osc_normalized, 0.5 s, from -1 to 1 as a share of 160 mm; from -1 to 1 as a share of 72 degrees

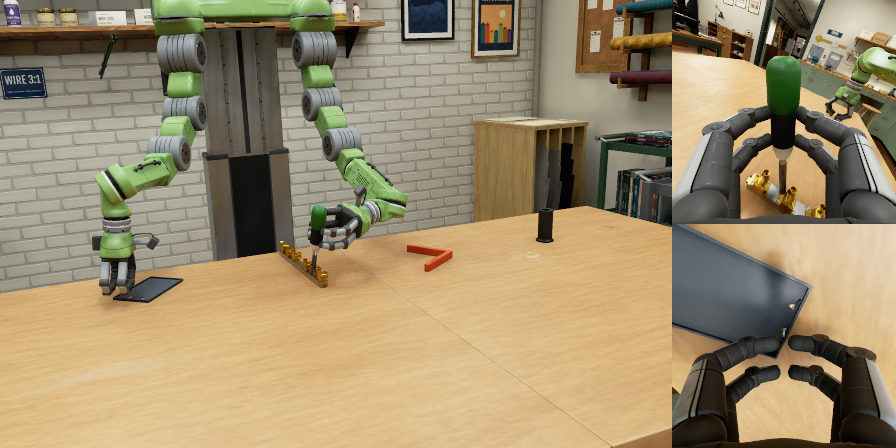R 497 -448 779, -2 -10 -99, 97 -24 0, 8, tips 18 -12 130, 18 12 131, -18 12 130, -18 -12 131. L 621 -2 888, 37 -92 -10, -87 -38 31, 21, tips 19 18 145, 18 -20 145, -18 -20 145, -18 18 145. Base. Camera 1858 -417 1242, -91 34 -25, 36 93 -5

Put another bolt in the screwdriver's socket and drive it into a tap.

[0.000, 0.000, 0.000, 0.000, 0.000, 0.000, 0.87, 0.000, 0.000, 0.000, 0.000, 0.000, 0.000, 0.000, 0.000, 0.000, 0.000, 0.000, 0.000, -0.073, -0.130, 0.289, 0.007, -0.040, 0.007, 0.90, 0.000, 0.000, 0.000, 0.000, 0.000, 0.000, 0.000, 0.000, 0.000, 0.000, 0.000, 0.000, 0.000, 0.000, 0.000]
